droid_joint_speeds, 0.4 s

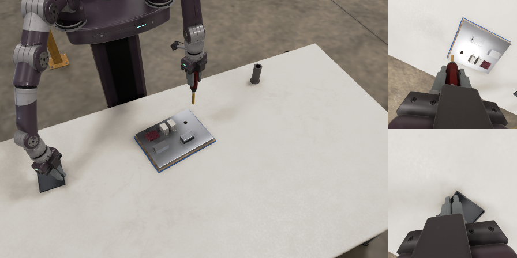R joints 35 75 37 31 26 36 -99, 495 -420 33, 18 18 -97, 69 -72 0, 7. L joints -1 39 4 118 0 17 23, 423 182 242, 2 0 -100, 36 -93 0, 30. Torso joints 834. Base. Camera 1300 -242 1193, -55 27 -79, 42 91 2

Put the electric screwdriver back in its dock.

[0.00, 0.00, 0.00, 0.00, 0.00, 0.00, 0.00, 0.91, 0.66, -0.14, 0.03, 0.08, -0.03, 0.03, 0.20, 1.00, 0.000, 0.000, 0.000, 0.000]
